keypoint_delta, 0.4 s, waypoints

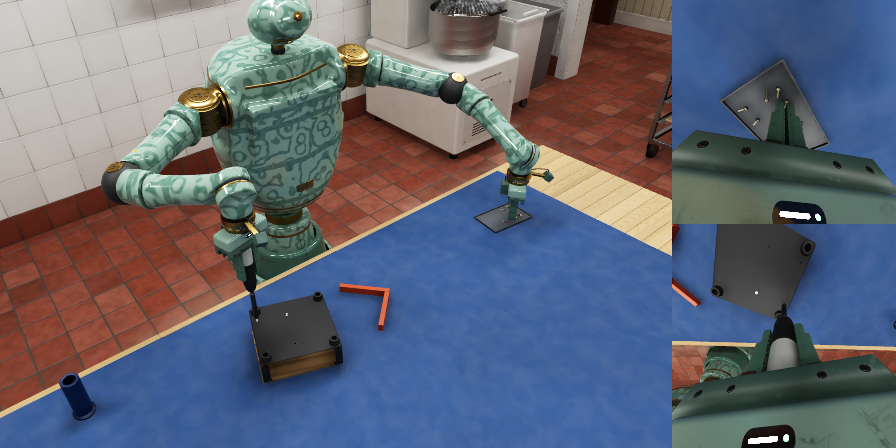R -228 781 922, 0 100 0, -62 0 -78, 30. L 488 993 1388, 0 100 0, -26 0 -97, 2. Base. Camera 1008, -3 59 81, 100 5 0

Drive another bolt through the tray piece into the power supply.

R499503498481500477518500523 L500501499501499506499499497 B500500500
